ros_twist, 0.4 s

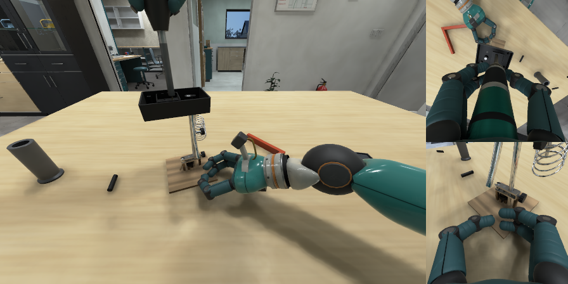R 426 21 19, 36 82 -44, 92 -40 1, 6, tips 0 -12 130, 12 11 131, -12 11 130. L 434 73 319, 0 -1 -100, -51 86 0, 23, tips 0 20 144, 12 -21 146, -12 -20 146. Base. Head 0 35. Camera 194 0 274, 82 0 -57, 0 -100 0

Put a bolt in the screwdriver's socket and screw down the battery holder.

right_twist: {linear: {x: 0.000, y: 0.000, z: 0.000}, angular: {x: 0.00, y: 0.00, z: 0.00}}
right_gripper: {position: 0.014}
right_thumb: {thumb_x: 0.000, thumb_y: 0.000, thumb_z: 0.000}
right_index: {index_x: 0.000, index_y: 0.000, index_z: 0.000}
right_middle: {middle_x: 0.000, middle_y: 0.000, middle_z: 0.000}
left_twist: {linear: {x: 0.001, y: 0.002, z: -0.006}, angular: {x: 0.00, y: 0.00, z: 0.00}}
left_gripper: {position: 0.008}
left_thumb: {thumb_x: 0.000, thumb_y: 0.000, thumb_z: 0.000}
left_index: {index_x: 0.000, index_y: 0.000, index_z: 0.000}
left_middle: {middle_x: 0.000, middle_y: 0.000, middle_z: 0.000}
cmd_vel: {linear: {x: 0.000, y: 0.000}, angular: {z: 0.000}}
head: {pan: 0.00, tilt: 0.00}
